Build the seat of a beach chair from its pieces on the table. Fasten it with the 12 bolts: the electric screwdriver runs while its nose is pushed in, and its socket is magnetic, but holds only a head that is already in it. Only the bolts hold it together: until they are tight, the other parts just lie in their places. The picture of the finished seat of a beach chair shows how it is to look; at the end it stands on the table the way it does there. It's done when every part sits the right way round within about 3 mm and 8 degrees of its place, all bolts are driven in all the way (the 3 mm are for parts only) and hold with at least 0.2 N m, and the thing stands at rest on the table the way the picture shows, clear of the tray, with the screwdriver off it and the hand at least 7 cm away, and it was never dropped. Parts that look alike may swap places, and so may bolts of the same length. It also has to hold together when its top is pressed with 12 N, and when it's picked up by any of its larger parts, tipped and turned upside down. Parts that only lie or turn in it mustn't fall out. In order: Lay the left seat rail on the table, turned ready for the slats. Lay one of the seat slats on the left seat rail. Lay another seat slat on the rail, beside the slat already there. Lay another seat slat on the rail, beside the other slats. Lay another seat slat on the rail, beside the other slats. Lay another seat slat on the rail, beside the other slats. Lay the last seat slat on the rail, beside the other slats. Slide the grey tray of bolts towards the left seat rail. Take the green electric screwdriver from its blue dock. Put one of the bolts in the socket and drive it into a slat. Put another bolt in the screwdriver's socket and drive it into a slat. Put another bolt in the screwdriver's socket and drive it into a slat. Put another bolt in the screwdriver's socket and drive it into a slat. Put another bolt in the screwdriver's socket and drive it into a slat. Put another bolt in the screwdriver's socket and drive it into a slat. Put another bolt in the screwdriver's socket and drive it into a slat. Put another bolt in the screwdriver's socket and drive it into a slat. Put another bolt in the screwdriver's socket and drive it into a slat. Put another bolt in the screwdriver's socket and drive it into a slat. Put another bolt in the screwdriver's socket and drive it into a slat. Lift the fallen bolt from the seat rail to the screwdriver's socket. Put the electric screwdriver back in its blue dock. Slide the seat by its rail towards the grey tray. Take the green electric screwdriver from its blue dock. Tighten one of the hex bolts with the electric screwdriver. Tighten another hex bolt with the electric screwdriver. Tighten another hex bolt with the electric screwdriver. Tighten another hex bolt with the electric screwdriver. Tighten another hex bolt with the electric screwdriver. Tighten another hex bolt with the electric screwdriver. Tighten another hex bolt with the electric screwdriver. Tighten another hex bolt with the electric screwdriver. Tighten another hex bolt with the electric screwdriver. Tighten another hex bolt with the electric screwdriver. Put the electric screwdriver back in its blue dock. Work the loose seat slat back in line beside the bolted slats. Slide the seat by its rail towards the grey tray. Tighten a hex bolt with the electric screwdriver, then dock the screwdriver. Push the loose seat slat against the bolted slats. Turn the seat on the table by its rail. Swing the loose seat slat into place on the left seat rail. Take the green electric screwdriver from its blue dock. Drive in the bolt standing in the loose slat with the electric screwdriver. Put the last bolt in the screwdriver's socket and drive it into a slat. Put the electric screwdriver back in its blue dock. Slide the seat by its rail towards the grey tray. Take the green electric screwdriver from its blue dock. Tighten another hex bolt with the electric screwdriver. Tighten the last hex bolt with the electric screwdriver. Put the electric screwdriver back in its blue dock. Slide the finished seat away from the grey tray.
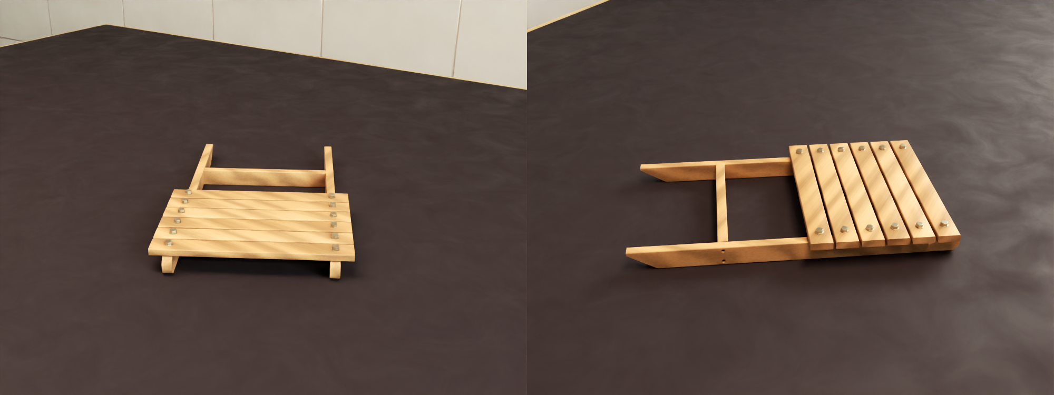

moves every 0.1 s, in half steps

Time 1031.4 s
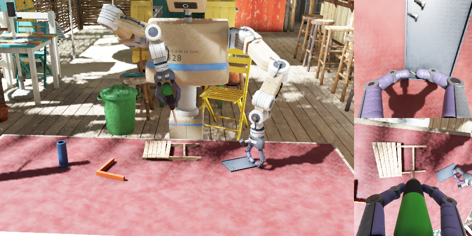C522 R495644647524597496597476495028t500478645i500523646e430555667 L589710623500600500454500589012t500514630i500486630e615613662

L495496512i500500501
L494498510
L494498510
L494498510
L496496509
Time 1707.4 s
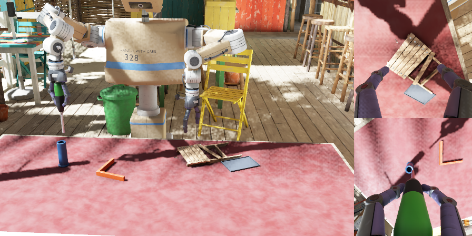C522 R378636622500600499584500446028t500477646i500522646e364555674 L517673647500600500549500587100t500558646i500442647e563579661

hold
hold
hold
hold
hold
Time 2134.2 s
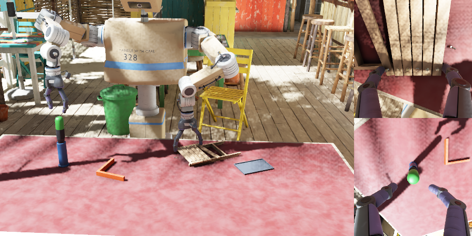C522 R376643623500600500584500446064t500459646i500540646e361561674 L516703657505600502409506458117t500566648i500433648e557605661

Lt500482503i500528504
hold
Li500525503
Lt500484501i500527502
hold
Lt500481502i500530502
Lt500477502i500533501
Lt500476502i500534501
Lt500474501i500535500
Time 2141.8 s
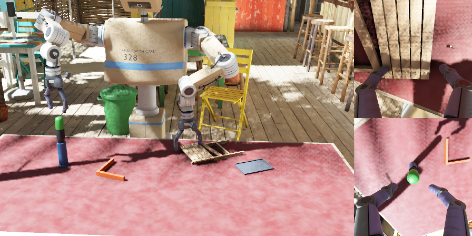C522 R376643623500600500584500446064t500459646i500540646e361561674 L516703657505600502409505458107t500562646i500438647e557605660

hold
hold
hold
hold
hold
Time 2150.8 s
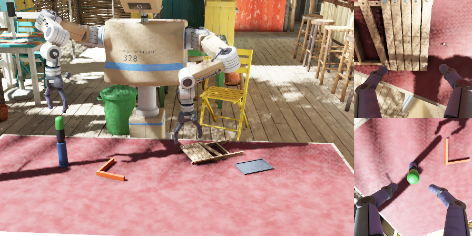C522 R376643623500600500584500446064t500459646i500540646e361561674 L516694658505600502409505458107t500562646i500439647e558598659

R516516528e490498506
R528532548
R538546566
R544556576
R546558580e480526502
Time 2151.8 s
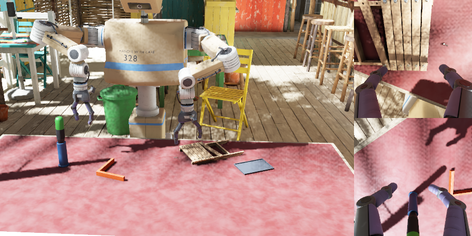C522 R394668653499600499584500446064t500459646i500540646e353572674 L516694658505600502409505458107t500562646i500439647e558598659

R523528535
R516516523
hold
hold
R499498503
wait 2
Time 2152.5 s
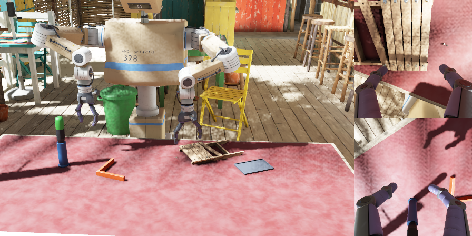C522 R398672658500600499584500446064t500459646i500540646e354575673 L516694658505600502409505458107t500562646i500439647e558598659

B501504508
B501512523
B502521541
B502528554
B503533564
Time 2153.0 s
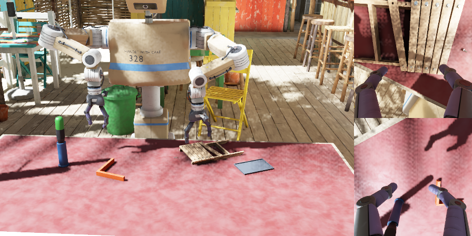C522 R414672650500600499589500455064t500459646i500540646e370575661 L531694663505600503414506449107t500562646i500439647e574598669

B503536569
B502535567
B502532561
B502525549
B502517533
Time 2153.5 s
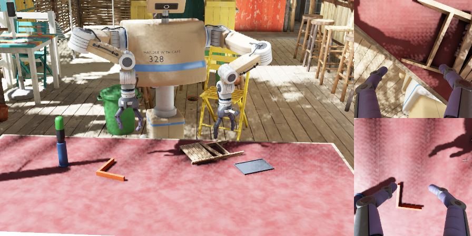C522 R451672641499600499597500475064t500459646i500540646e404575641 L563694679503600504427505431107t500562646i500439647e602598693

B501509516
hold
hold
hold
hold
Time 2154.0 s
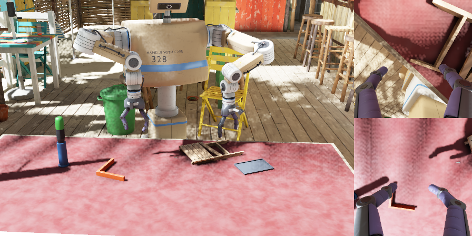C522 R455672640500600499598500478064t500459646i500540646e410575639 L566694681504600504429505429107t500562646i500439647e605598697

hold
hold
hold
hold
hold
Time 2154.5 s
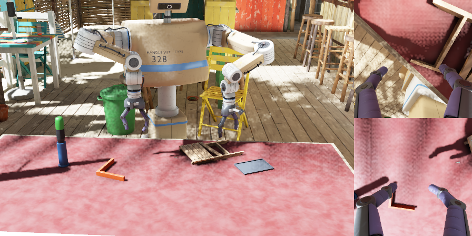C522 R455672640500600499598500478064t500459646i500540646e409575639 L566694681504600504429505429107t500562646i500439647e605598697

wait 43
Rt500501500i500499500 Lt500499500
R513488506501504497500t500503500i500495500 L499490503500496500500t500496500i500504499
R532474511503510494500t500512499i500482498 L499478503498492501500t500495500
R556458516507520484500t500519496i500473494 L499468503498476504500i500504500e509476504
R572448521512532477500t500527493i500463488 L499468503496456505500t500496500i500505500
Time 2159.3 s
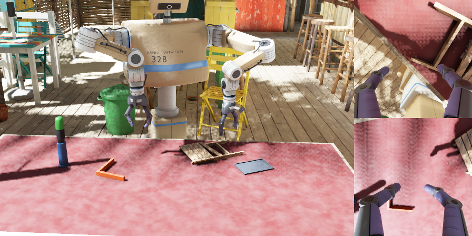C522 R462668642505600501595495471039t500470645i500526644e410574640 L566690681502600503435504424099t500558646i500442646e606595698

R583442524519540473500i500474492e498490501 L497468502497438506500t500491500i500506500
R590438524524548470500t500518495i500479493 L495466499498426508500t500501500i500506500
R591452526528550468500t500510499i500491499 L491472496499422510500t500502500i500502500
R591472530532550468500i500495501 L487478498500420512500t500495501i500514501
R581506527535548468500t500509499i500492499 L484478496500420512500t500484500i500524499
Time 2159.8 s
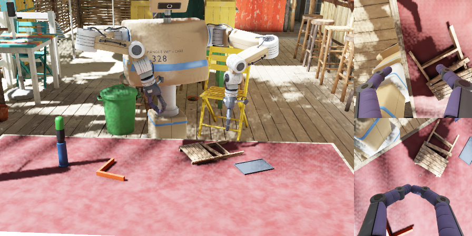C522 R486656648534593514572484432000t500490642i500502639e409576639 L564683680494600500494499400089t500555646i500450647e611593703

R564552523539546471500t500513495i500486494 L482482497503420512500t500473498i500538494
R542588517538542473500t500513495e478608501 L481486495504422514500t500477497i500530493
R528608512535538477500t500517492i500480489 L481488495506418515500t500475494i500529489
R518608508527526482500t500514494i500484493 L483492494508420514500t500501501i500487504
R514600508516516488500t500518491i500479488 L481494495509422516500t500504503i500485507e506504510
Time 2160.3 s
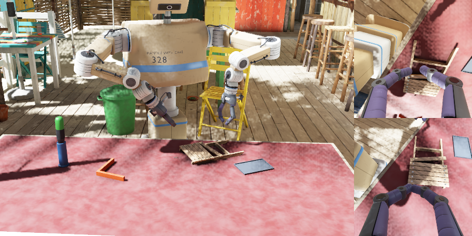C522 R498676652558577525542498409000t500492643i500502641e406601640 L559680678483599495562507422015t500522643i500490639e614595706

R510592510t500519490i500477486 L481496495510420517500t500507503i500483507
R507580508t500520489i500476485 L481498495512422516500t500501501i500497502
R503568505499502498500 L481500495513420518500t500495500i500503500
R501550502 L483498494514422520500i500504500
R499528503 L483498494515424519500t500495500i500505500
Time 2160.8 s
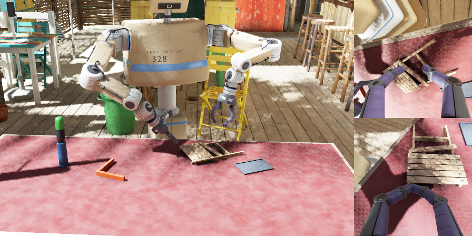C522 R500696653561575526539500408000t500492644i500502642e410614643 L554680675473596490595525482033t500525646i500476647e616598710

R499512503t500520489 L481500495518424519500t500494500i500505500
L478500494519422521500i500505500
L479502496522424522500t500494500i500506500e504514511
L479502496522426522500t500493500i500505500
L479500496523426524500t500495500i500505500
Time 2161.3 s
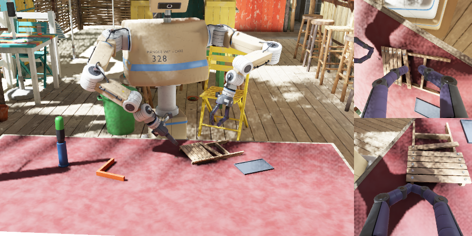C522 R500697653561575525538500408000t500492644i500502642e410615644 L549681673464592486577538551017t500517646i500483647e617602713

Ri500475485 L481502495526426524500t500495500i500505500
L480504493526428524500t500495500i500505500
L480506493528428525500i500505500
Rt500521488i500475484 L479506491530428524500t500495500i500505500
L478510494531428526500t500495500i500505500e500520507
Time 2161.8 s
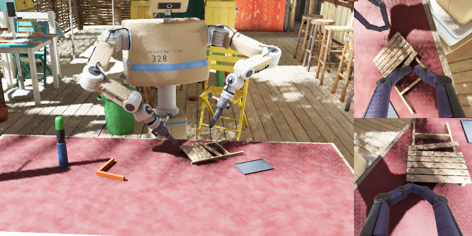C522 R500697653561575525538500408000t500492644i500502642e410615644 L544683671455587482520530593003t500510646i500490647e617609716

L478514494532430528500t500495500i500505500
L480518493531434526500t500497499i500505498
L483520494527444523500t500489495i500518492
L486526496519460517500t500480489i500530482
L492534498513476511500t500476485i500535476
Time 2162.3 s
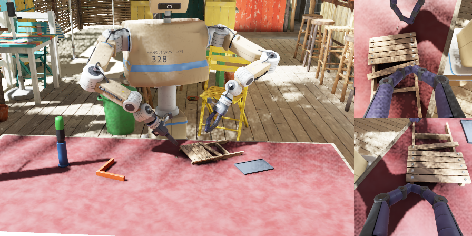C522 R500697653561575525538500408000t500492644i500502642e410616643 L539687669448583478468505595000t500506646i500494646e616615718

L493536500505490504500t500476485
L496534500
L497524502
L499510503500500500500
hold
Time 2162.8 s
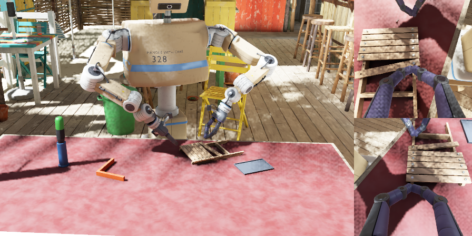C522 R500697653561575525538500408000t500492644i500502642e410616643 L538696669447582477461500592000t500505645i500495646e614620719

hold
hold
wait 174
R499502503 L497502502
R499510503e511500498 L495512503
R502516503 L492520502
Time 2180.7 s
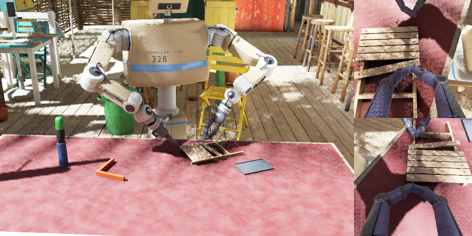C522 R500699654561575525539500408000t500492644i500502642e411616643 L538698669447582477461500592000t500505645i500495646e614621719

R505518504 L492522502
R506520506 L494516501
R508516507
R507512508
hold
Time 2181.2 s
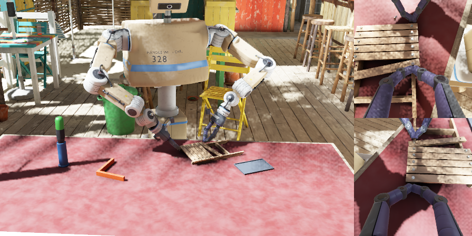C522 R502704655561575526539500408000t500492644i500502642e414619644 L537701669447582477461500592000t500505645i500495646e612623719

hold
hold
L499498503
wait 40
R501498502 L498498501
R503498501 L498500501
R503496501 L497502502
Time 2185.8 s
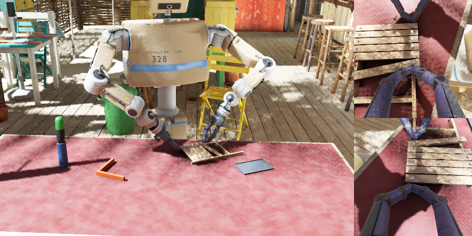C522 R503704655561575525538500408000t500492644i500502642e414619644 L537701669447582477461500592000t500505645i500495646e612623719

R503496501 L497502502
R503498501 L498502501
R503498501 L498500501
L497500502
hold
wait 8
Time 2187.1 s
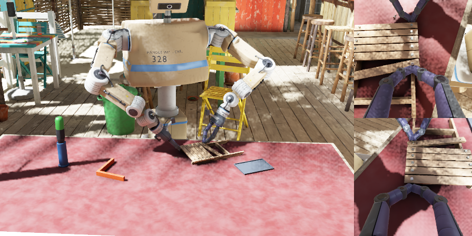C522 R503704654561575525539500408000t500492644i500502642e415619644 L536702669447582477461500592000t500505645i500495646e612624719

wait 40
R504498502 L496500500
hold
R504496502 L495500499t500477486
hold
R506498503 L493502500
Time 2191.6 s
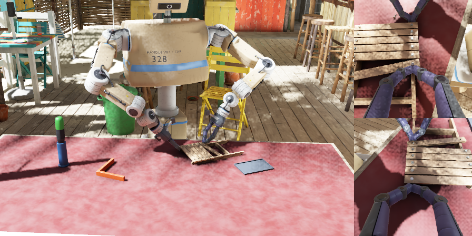C522 R503704654561575525539500408000t500492644i500502642e415619644 L536702669447582477461500592000t500505645i500495645e612624719

hold
R506496503 L493502500
R507496505
hold
hold
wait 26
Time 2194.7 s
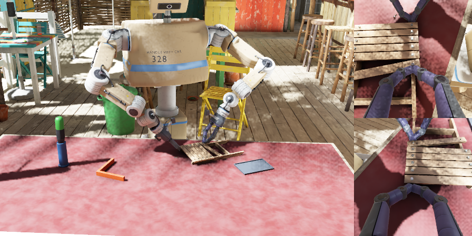C522 R503704654561575525539500408000t500492644i500502642e415619644 L536702668448582477461500592000t500505645i500495645e612624718

hold
hold
hold
hold
hold
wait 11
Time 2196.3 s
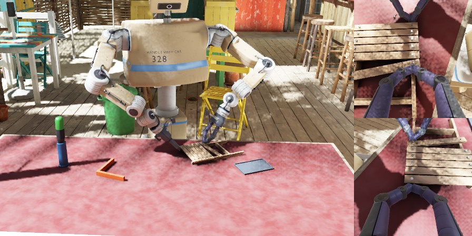C522 R503704654561575525539500408000t500492644i500502642e415619644 L536702668448582477461500592000t500505645i500495645e612624718

hold
hold
hold
hold
hold
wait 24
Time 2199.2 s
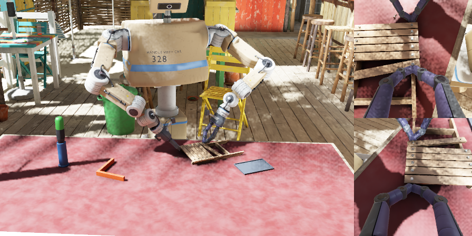C522 R503704654561575525539500408000t500492644i500502642e415619644 L536702668448582477461500592000t500505645i500495645e612624718

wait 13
L491502501
hold
R508496507 L490502499
R510496506
hold
R513496506 L487502498
hold
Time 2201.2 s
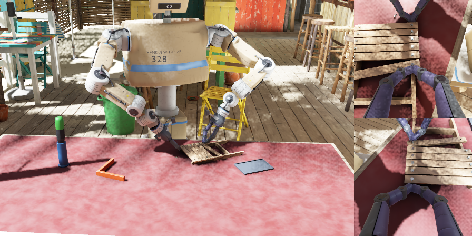C522 R503704654560576525539500408000t500493644i500502642e416619644 L536702668448582477461500592000t500505645i500495645e612624718

L486502496
R515498505 L486502496
L485502497
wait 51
R516498507 L484504496
hold
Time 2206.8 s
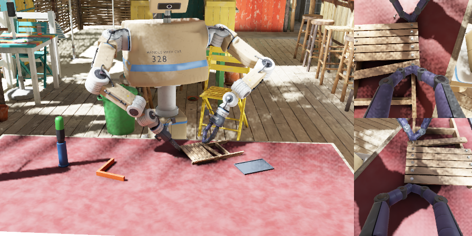C522 R504704654560576525539500408000t500493644i500502642e416619644 L536702668448583478461500592000t500505645i500495645e611624718

R517496509
R518496508 L482504497
L481504495
R519496510t500520489 L479504496
hold
L478504494
R522496510 L478504494
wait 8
